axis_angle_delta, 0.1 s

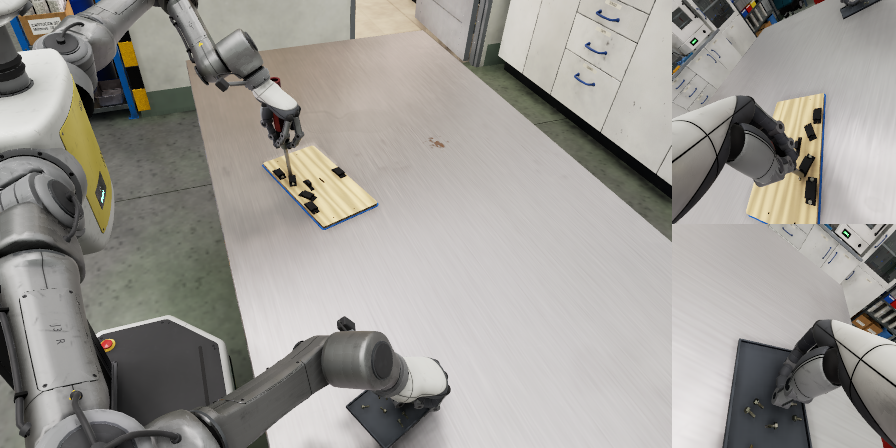R 578 -486 5, 0 4 -100, 100 -5 0, 0, tips 19 45 122, 20 57 123, 7 48 70, -11 46 62. L 509 176 125, -4 1 -100, -76 64 4, 2, tips 17 -40 133, 26 -47 131, 8 -70 136, -11 -47 60. Base. Camera 327 -848 794, 22 70 -67, 95 -30 0

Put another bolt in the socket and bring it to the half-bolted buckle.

right position: 0.0 0.0 -0.2; rotation: 0.38 0.88 -0.30 0.1; thumb: -0.2 0.5 -0.1; index: 0.0 -0.3 -0.1; middle: 0.0 0.0 0.0; ring: 0.0 -0.1 0.0
left position: 0.0 0.0 -0.2; gripper: 0.0; thumb: 0.0 -3.9 -2.0; index: -0.5 0.7 -0.5; middle: -0.4 3.1 -1.7; ring: 0.0 0.1 0.0
